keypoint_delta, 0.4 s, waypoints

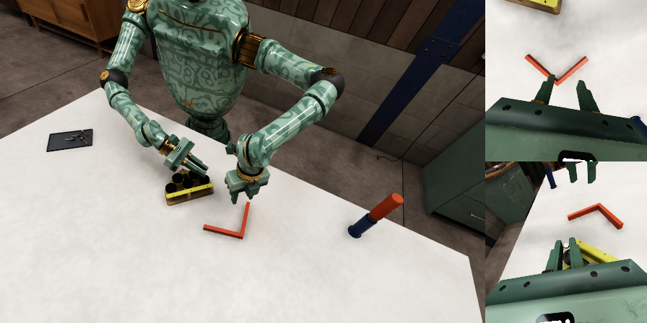R -50 621 478, 85 42 -30, -35 5 -94, 14. L 81 579 357, 0 100 0, 92 0 39, 43. Base. Camera 711, 11 75 65, 99 -14 0

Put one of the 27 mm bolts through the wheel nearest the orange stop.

R501508500494500488504499513 L500500500500500500500500500
